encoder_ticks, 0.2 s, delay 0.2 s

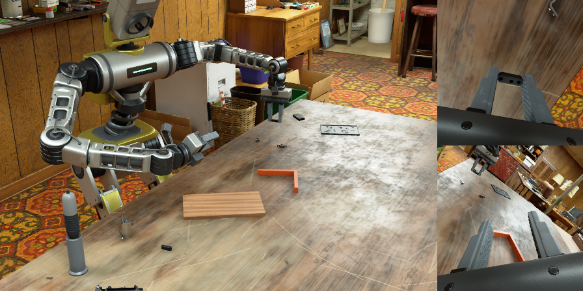R joints 64 41 -81 90 -15 51 -151, 433 3 190, -16 99 -3, 62 12 78, 45. L joints 110 121 -115 110 -99 87 -74, 207 538 65, 2 -5 -100, -91 -42 1, 30. Torso joints 355. Base. Camera 1665 -1073 853, -69 62 -38, 68 74 -2
2771,2516,1129,3070,1878,2625,333,45,3303,3425,744,3299,920,3034,1206,30,355,0,0,2048

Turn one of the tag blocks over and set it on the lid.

2771,2516,1129,3071,1878,2625,333,45,3345,3378,737,3322,1088,3061,1318,23,354,0,0,2048
